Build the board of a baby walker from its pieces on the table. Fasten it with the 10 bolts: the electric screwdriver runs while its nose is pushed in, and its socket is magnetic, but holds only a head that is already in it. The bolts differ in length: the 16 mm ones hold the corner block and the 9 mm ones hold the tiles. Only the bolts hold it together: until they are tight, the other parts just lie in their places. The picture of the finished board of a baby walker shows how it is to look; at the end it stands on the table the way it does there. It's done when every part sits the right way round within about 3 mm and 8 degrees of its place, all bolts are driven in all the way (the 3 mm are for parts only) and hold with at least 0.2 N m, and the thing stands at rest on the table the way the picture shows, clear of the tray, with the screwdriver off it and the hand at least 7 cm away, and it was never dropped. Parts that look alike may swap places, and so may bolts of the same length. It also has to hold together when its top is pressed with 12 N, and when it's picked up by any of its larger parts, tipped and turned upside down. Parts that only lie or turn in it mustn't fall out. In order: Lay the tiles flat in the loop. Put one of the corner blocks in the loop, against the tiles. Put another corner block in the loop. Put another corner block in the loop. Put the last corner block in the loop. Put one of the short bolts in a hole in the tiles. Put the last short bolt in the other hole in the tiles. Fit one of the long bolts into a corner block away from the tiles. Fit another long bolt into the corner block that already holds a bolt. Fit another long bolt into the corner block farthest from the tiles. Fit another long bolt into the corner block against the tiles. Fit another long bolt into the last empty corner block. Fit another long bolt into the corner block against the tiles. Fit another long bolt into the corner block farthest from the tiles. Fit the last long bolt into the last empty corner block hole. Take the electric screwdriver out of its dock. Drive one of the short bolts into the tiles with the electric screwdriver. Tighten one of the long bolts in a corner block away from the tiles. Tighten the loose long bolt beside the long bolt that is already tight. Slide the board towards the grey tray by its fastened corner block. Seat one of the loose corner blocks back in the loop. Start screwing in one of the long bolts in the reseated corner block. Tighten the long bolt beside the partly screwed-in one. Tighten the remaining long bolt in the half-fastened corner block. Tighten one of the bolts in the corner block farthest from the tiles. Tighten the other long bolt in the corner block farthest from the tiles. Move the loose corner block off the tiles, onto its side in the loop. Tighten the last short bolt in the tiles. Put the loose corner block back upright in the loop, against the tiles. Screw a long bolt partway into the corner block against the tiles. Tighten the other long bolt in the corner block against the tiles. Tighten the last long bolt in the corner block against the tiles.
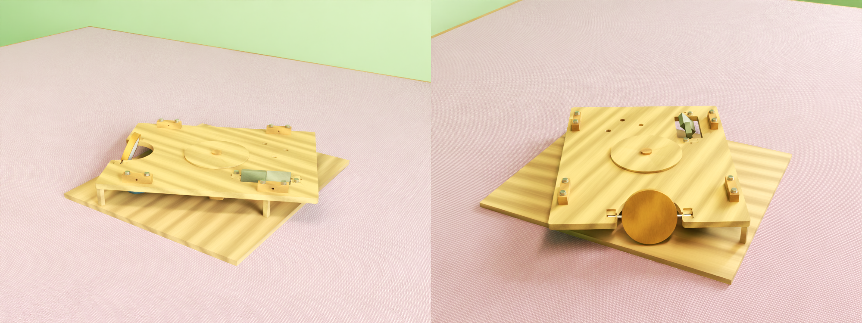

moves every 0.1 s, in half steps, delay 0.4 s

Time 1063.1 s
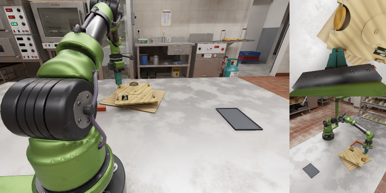C526 R457570430500600500557500418006e468489356

hold
hold
hold
hold
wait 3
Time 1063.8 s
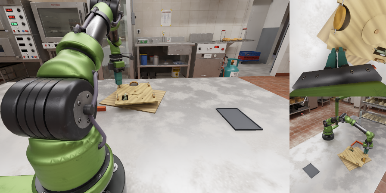C526 R457569430500600500557500418010e468489356

R501500501
hold
R501500501
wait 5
R499498501
hold
R499500499
hold
hold
hold
hold
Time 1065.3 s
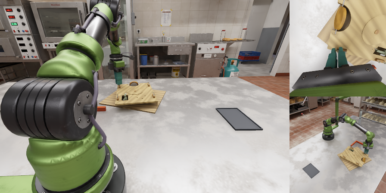C526 R457569430500600500557500418010e468489356

R500500500500500500497
R500500500500500500508
hold
R500500500500500500497
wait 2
R500500500500500500508
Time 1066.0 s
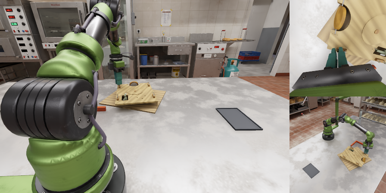C526 R457569430500600500557500418007e468489356

hold
hold
hold
hold
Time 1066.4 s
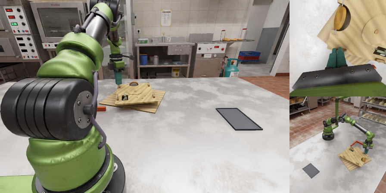C526 R457569430500600500557500418006e468489356

hold
hold
hold
hold
hold
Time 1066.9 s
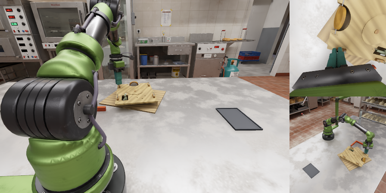C526 R457569430500600500557500418006e468489356

hold
hold
hold
R500500500500500500507
R503502500
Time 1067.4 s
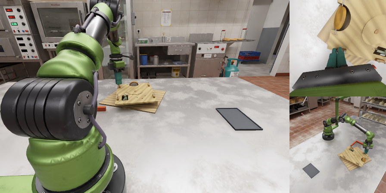C526 R457569430500600500557500418006e468489356

R503502500500506500500
R503502500500526500500
R501502501500550500500
R500502500500580500500
R500502500499602499500
R500502500499610499500
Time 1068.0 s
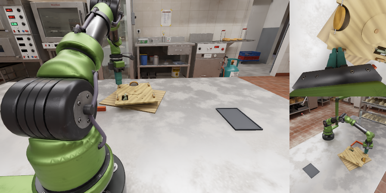C526 R457569430500600500554500416006e468489356

R500502500500612500500
R500502500500612500500
R501502499499612499500
R501502499499614499500
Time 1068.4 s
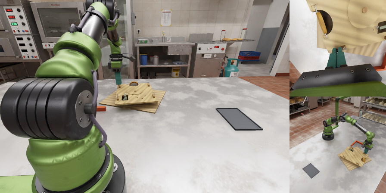C526 R457569430500600500494500400006e466488356

R501502499500614500500
R500502497500612500500
R500502497499612499500
R500502497497614500500
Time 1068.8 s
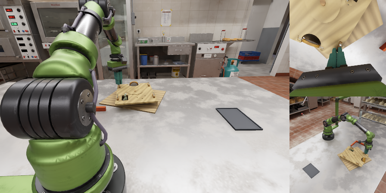C526 R457569430500600500423500436006e462488356

R500504497499614501500
R500504497500612500500
R499504499500612500500
R499502499499614501500
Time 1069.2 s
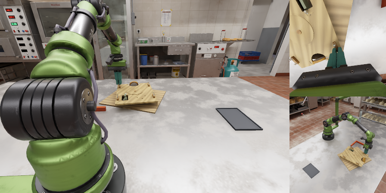C526 R457569430501600501400500504006e458488356

R497502497499614501500
R496502499500612500500
R496502499500612500500
R497502500499612501500
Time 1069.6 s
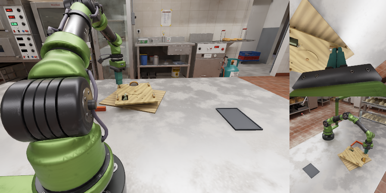C526 R458569430500600500444500583006e453488356

R496502502500612500500
R496502502500612500500
R499502501501612501500
R499502501501612501500
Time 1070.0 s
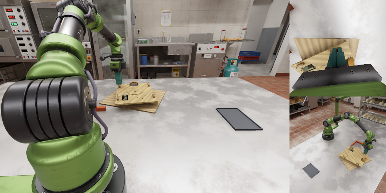C526 R458569430501600500523500597006e448490356

R499502501501614499500
R499502501501614499500
R499502501501608499500
R499502501500586500500
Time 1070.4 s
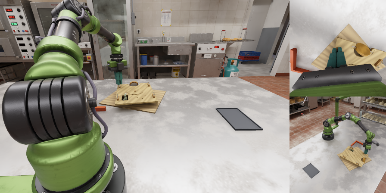C526 R457569430500600500587501549006e444493356

R499502501500562500500
R500502503501532501500
hold
R501502501501500499500
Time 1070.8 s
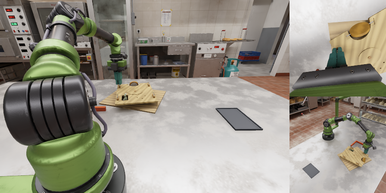C526 R457569430500600500596500471006e439496356

hold
hold
hold
R501502501500498500515
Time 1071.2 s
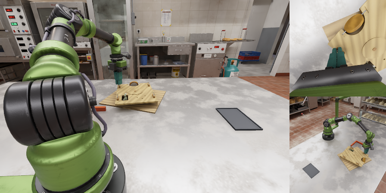C526 R457569430499600500588500452006e438497356

R501502501500498500504
hold
hold
R500500500500500500497
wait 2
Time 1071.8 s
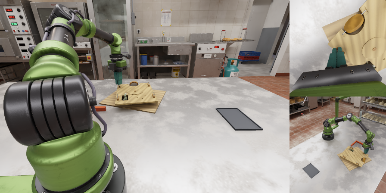C526 R457569430500600500588500452011e438497356

hold
R500498500500500500497
hold
hold
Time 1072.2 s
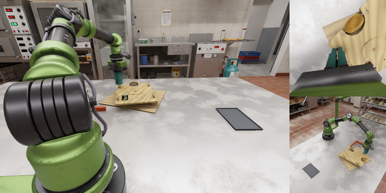C526 R457570430500600500588500452009e438497356

hold
R500500500500500500497
hold
hold
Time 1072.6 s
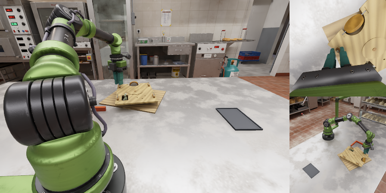C526 R457569430500600500588500452018e438497356

hold
hold
hold
R500500500500500500503
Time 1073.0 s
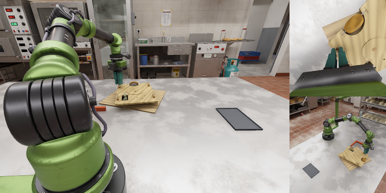C526 R457569430500600500588500452012e438497356

R500500500500500500503
R500500500500500500503
R500500500500500500503
R500500500500500500497
hold
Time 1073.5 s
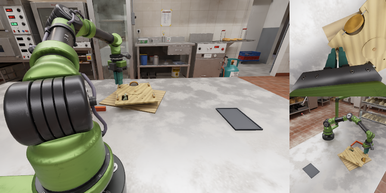C526 R457569430500600500588500452012e438497356

hold
hold
hold
hold
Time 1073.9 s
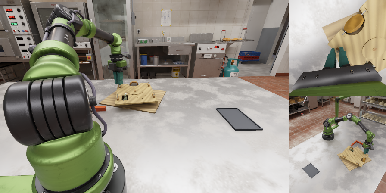C526 R457569430500600500588500452015e438497356

hold
hold
R500500500500500500503
hold
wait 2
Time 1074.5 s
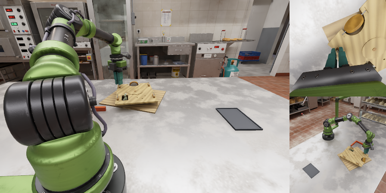C526 R457569430500600500588500452012e438497356

R500500500500500500497
hold
hold
hold
hold
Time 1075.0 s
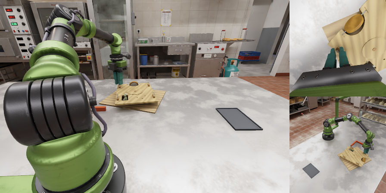C526 R457569430500600500588500452015e438497356

hold
hold
hold
R500500500500500500503
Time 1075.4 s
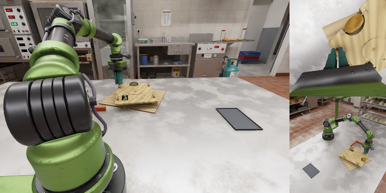C526 R457569430500600500588500452012e438497356

hold
hold
hold
R500500500500500500497
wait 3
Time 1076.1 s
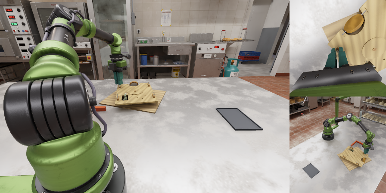C526 R457569430500600500588500452015e438497356

hold
hold
hold
hold
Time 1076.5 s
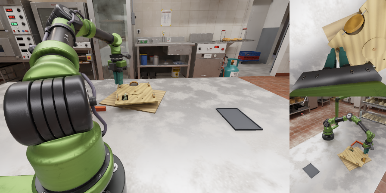C526 R457569430500600500588500452015e438497356

hold
R500500500500500500503
hold
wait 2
R500500500500500500497
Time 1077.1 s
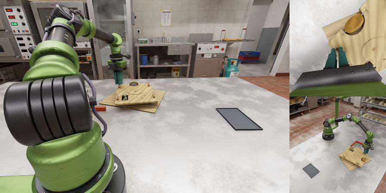C526 R457569430500600500588500452012e438497356

hold
hold
R500500500500500500497
hold
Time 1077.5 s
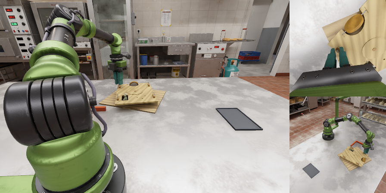C526 R457569430500600500588500452015e438497356

hold
hold
hold
hold
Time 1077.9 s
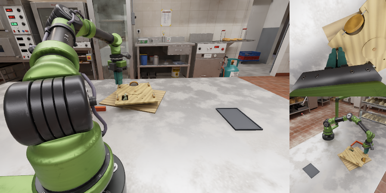C526 R457569430500600500588500452008e438497356

hold
hold
hold
hold
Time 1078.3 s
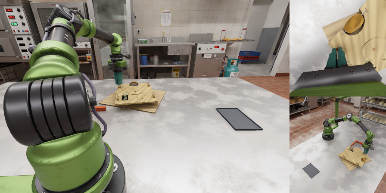C526 R457569430500600500588500452008e438497356

hold
hold
hold
hold
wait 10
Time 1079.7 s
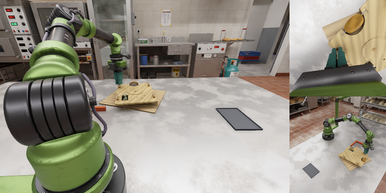C526 R457569430500600500588500452008e438497356

hold
hold
hold
hold
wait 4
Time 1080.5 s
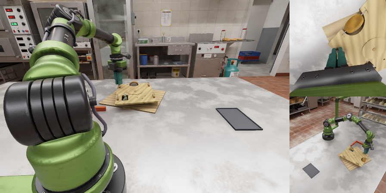C526 R457569430500600500588500452008e438497356

hold
hold
hold
hold
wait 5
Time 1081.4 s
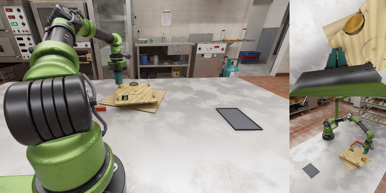C526 R457569430500600500588500452008e438497356

hold
hold
hold
hold
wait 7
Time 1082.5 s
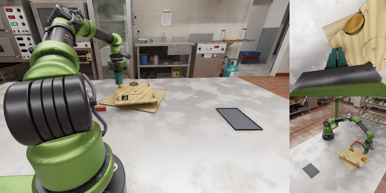C526 R457569430500600500588500452008e438497356

hold
hold
hold
hold
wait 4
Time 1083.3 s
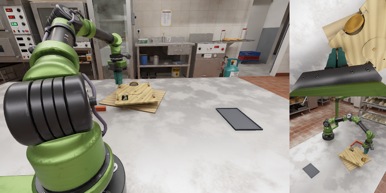C526 R457569430500600500588500452008e438497356

hold
hold
hold
hold
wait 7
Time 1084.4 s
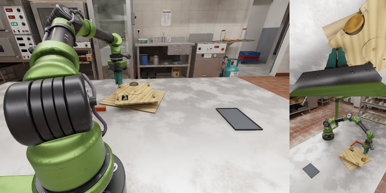C526 R457569430500600500588500452008e438497356

hold
hold
hold
hold
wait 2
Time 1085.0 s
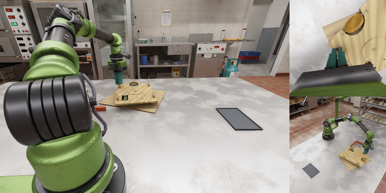C526 R457569430500600500588500452008e438497356

hold
hold
hold
hold
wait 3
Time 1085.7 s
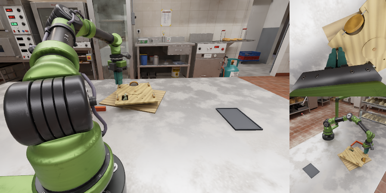C526 R457569430500600500588500452008e438497356

hold
hold
hold
hold
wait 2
